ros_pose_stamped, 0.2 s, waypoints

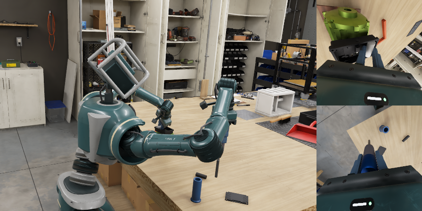R 370 -339 347, 0 0 -100, 18 98 0, 35. L 519 375 129, 19 58 -79, -13 82 57, 19. Base. Camera -424 -1199 795, 48 83 -28, 87 -49 6
right_pose: {position: {x: 0.3696, y: -0.3394, z: 0.3470}, orientation: {x: 0.090, y: 0.996, z: 0.001, w: 0.002}}
right_gripper: {position: 0.0350}
left_pose: {position: {x: 0.5185, y: 0.3746, z: 0.1293}, orientation: {x: -0.032, y: 0.946, z: 0.302, w: 0.110}}
left_gripper: {position: 0.0192}
base: {forward: 0.0000, left: 0.0000, turn_left: 0.000}

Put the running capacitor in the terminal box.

right_pose: {position: {x: 0.3698, y: -0.3390, z: 0.3481}, orientation: {x: 0.090, y: 0.996, z: 0.001, w: 0.002}}
right_gripper: {position: 0.0001}
left_pose: {position: {x: 0.5187, y: 0.3757, z: 0.1272}, orientation: {x: -0.034, y: 0.945, z: 0.303, w: 0.117}}
left_gripper: {position: 0.0133}
